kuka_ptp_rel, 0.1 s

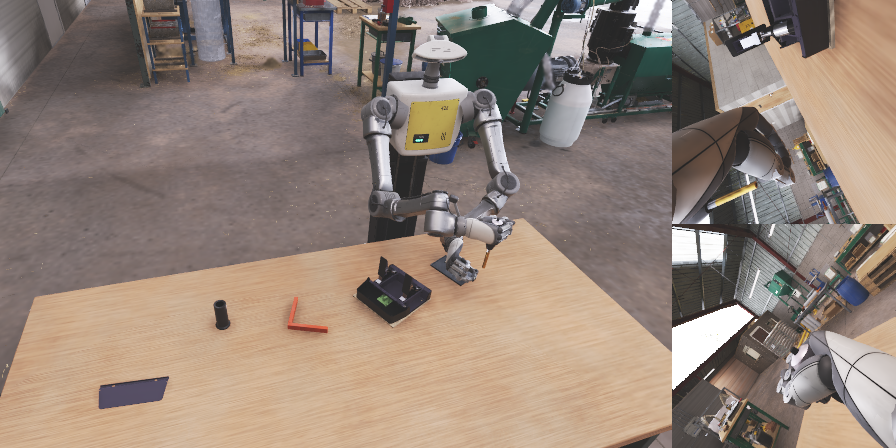R joints 44 13 -1 85 82 -57 43, 763 -23 1116, -18 98 2, 98 18 2, 0, tips 22 61 116, 21 38 77, 6 37 76, -10 33 70. L joints 56 8 -79 65 -30 -59 23, 765 -102 894, 86 45 -24, -46 89 -3, 0, tips 19 -45 123, 20 -56 124, 7 -48 68, -11 -46 61. Torso joints 731. Base. Camera 1684 -879 1892, -78 24 -58, 27 96 4

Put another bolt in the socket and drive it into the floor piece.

R: PTP_REL {A1 -1.47, A2 -0.25, A3 -0.21, A4 1.26, A5 -1.54, A6 1.07, A7 0.70}
L: PTP_REL {A1 -0.02, A2 -0.28, A3 0.03, A4 -0.35, A5 -0.11, A6 -0.28, A7 0.11}
